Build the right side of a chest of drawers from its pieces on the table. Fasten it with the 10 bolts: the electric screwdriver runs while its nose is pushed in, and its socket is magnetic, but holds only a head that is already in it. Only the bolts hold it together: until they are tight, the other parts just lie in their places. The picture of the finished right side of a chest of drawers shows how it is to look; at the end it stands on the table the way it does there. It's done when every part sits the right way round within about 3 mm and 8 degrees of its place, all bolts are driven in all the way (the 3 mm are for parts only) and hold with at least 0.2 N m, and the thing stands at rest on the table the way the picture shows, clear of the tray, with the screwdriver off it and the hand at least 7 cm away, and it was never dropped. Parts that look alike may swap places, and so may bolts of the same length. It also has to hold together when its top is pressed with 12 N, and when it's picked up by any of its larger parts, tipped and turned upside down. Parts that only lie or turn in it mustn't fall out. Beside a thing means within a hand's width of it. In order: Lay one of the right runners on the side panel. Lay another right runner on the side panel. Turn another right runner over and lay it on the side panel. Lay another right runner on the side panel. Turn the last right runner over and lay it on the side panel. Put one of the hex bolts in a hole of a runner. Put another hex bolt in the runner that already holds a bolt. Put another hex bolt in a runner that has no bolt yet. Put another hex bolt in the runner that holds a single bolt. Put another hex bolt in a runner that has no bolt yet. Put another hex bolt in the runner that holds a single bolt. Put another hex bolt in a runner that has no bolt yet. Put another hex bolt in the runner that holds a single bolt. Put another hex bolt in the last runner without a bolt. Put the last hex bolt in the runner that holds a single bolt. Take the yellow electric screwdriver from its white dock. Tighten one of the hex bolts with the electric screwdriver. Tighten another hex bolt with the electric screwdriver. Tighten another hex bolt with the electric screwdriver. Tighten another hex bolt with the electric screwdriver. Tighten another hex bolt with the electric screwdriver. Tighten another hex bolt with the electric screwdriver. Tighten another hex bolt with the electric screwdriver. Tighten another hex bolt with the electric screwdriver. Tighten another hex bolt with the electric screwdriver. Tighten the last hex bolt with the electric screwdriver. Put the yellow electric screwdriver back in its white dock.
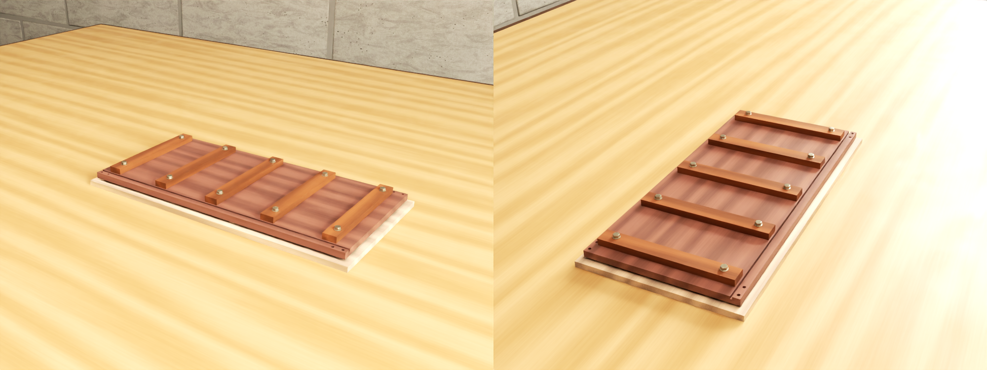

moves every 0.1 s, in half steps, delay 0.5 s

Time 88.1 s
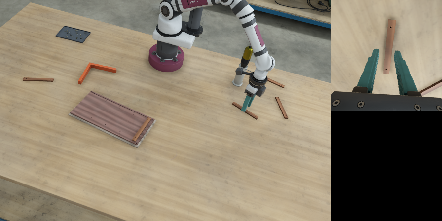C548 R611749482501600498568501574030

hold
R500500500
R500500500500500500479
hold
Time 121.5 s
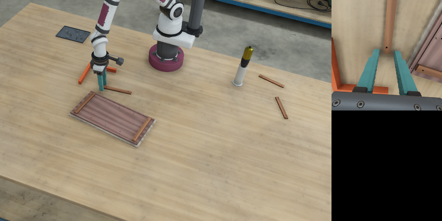C548 R454753507498600502476502403030

R574494484
R566506486
R542516490
R520514495
R508506499
hold
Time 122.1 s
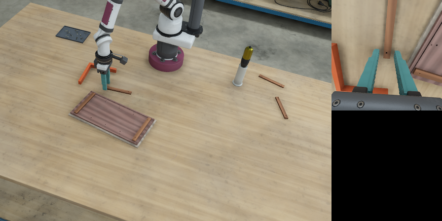C548 R461751506498600502476502403030

R500500500500500500479
hold
hold
hold
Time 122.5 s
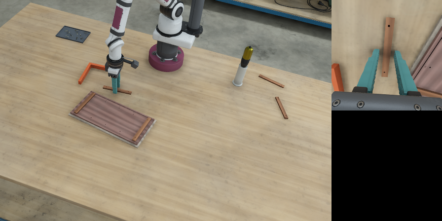C548 R469753504498600503476502403030

hold
hold
hold
hold
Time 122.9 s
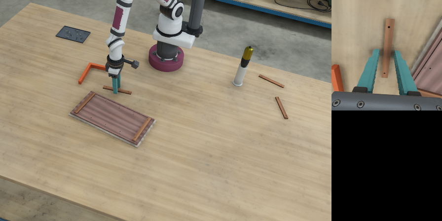C548 R469753504498600503476502403019

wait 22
R500498500500498500500
R500484496500494500500
R503466488500486500500
R512456464500468500500
R522454436500448500500
R526462416499436498500
R526472412499432498500
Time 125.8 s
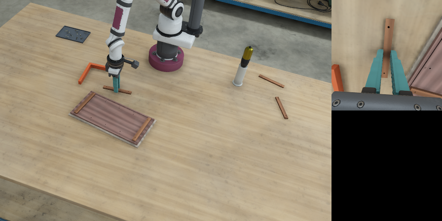C548 R469752504498600502478502402014

R527480409499430498500
R529484408499430498500
R529494408499430498500
R530506410499430498500
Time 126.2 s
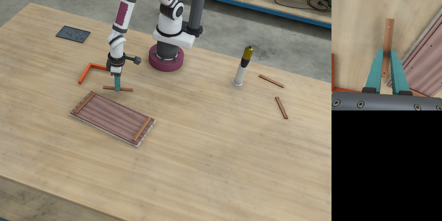C548 R472743492497600502511502401014

R530518410497432499500
R528524415497436499500
R521532438497454499500
R511536466497474499500
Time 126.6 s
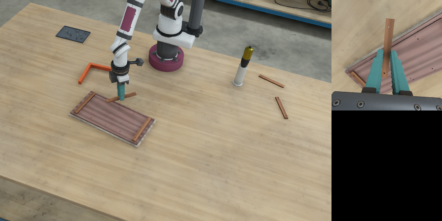C548 R478740473497600502557503418014

R504526485
hold
R500502500
hold
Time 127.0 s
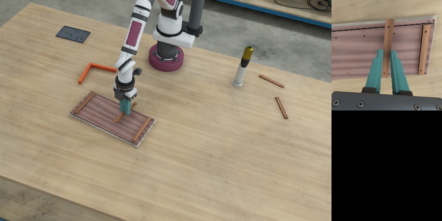C548 R483743457497600501585503447014

hold
hold
hold
hold
